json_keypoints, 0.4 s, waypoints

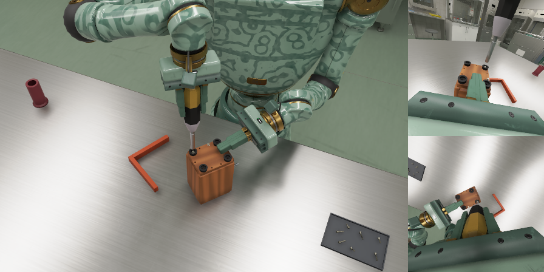R 495 -137 310, 12 4 -99, 39 -92 1, 33. L 473 -69 157, 57 -79 -23, -81 -58 0, 0. Base. Camera 1066 -32 933, -62 -9 -78, -14 99 0
{"right": {"points": [480.2, -142.8, 428.5, 484.5, -112.8, 309.3, 505.2, -162.1, 309.7]}, "left": {"points": [404.7, 26.1, 184.4, 464.4, -74.9, 157.2, 480.7, -63.3, 157.2]}, "base": [0.0, 0.0, 0.000]}

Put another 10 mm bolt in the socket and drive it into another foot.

{"right": {"points": [481.3, -143.3, 444.0, 492.0, -128.6, 324.9, 499.7, -147.1, 325.0]}, "left": {"points": [391.8, 44.6, 201.6, 450.6, -55.7, 170.3, 466.9, -44.1, 170.4]}, "base": [0.0, -0.2, 0.000]}
